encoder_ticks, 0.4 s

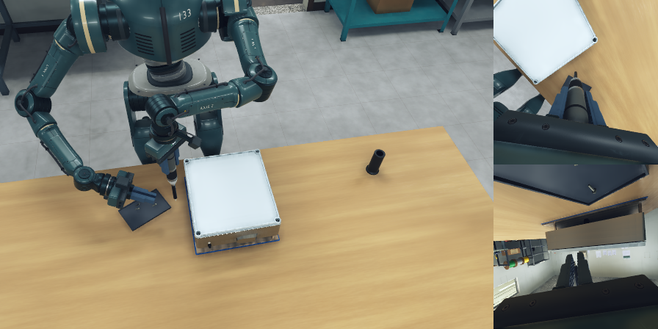R joints 18 45 -46 89 130 -37 79, 449 -113 870, 32 91 -28, -95 30 -9, 8. L joints 84 4 -76 75 80 -102 112, 483 -39 1064, 1 0 -100, 68 -73 1, 30. Torso joints 466. Base. Camera 1211 -20 1978, -60 16 -79, 21 98 4
2250,2558,1524,3065,3522,1621,2951,8,3005,2093,1187,2901,2963,892,3325,30,466,0,0,2048

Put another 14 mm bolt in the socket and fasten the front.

2539,2639,1197,3213,2971,1644,3501,9,3005,2223,1197,2937,2971,887,2995,0,465,0,0,2048
